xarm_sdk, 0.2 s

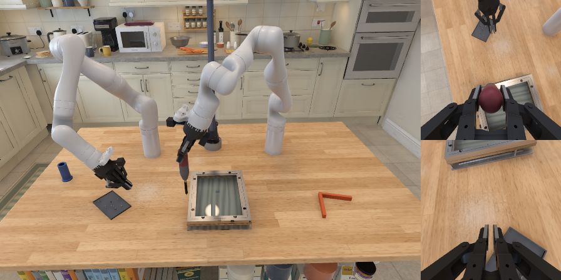R 411 -369 87, -2 59 -80, 98 -12 -12, 8. L 490 -114 285, -12 -41 -91, -96 27 0, 34. Camera 1246 -21 798, -86 1 -52, 2 100 -2
right.set_servo_cartesian([411.2, -369.2, 86.7, -171.4, -35.5, 77.8])
right.set_gripper_position(79)
left.set_servo_cartesian([489.7, -113.7, 285.1, 179.8, -25.1, -105.4])
left.set_gripper_position(342)

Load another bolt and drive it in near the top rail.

right.set_servo_cartesian([415.7, -404.0, 84.2, -174.1, -20.7, 74.3])
right.set_gripper_position(89)
left.set_servo_cartesian([512.7, -96.4, 270.6, 179.9, -25.1, -108.4])
left.set_gripper_position(5)
